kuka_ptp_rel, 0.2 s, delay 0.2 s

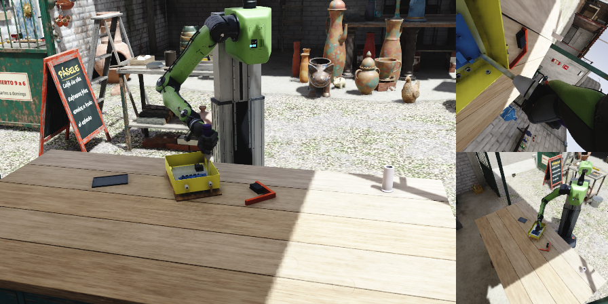R joints -18 44 99 -4 -51, 510 -412 957, 83 -54 -15, 51 84 -18, 0, tips 36 65 102, 20 35 72, 6 34 71, -9 30 67. Torso joints 797. Base. Camera 2077 -941 1590, -86 35 -37, 38 92 -3

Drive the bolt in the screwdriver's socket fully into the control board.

PTP_REL {A1 -0.03, A2 0.04, A3 -0.04, A4 0.06, A5 0.03}
